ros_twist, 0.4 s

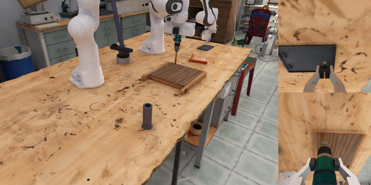R 359 127 199, 0 0 -100, 100 0 0, 35. L 357 734 46, 0 0 -100, 10 99 0, 2. Camera 935 -1072 560, -51 70 -50, 80 59 0

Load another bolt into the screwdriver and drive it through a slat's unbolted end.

right_twist: {linear: {x: 0.000, y: 0.000, z: 0.000}, angular: {x: 0.00, y: 0.00, z: 0.00}}
right_gripper: {position: 0.000}
left_twist: {linear: {x: 0.037, y: -0.189, z: 0.053}, angular: {x: -0.14, y: 0.30, z: 0.32}}
left_gripper: {position: 0.003}
